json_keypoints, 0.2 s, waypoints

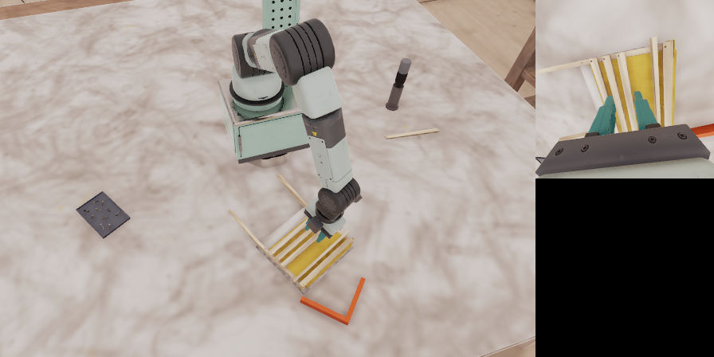R 406 15 72, -17 -8 -98, 89 42 -19, 35. Camera 901 -280 1010, -59 19 -78, 30 95 0
{"arm": {"points": [427.0, 24.6, 189.3, 382.0, 3.1, 76.8, 430.3, 26.0, 66.3]}}

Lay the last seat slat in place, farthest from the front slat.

{"arm": {"points": [411.0, 50.7, 203.5, 363.8, 28.1, 91.5, 416.5, 53.0, 80.0]}}
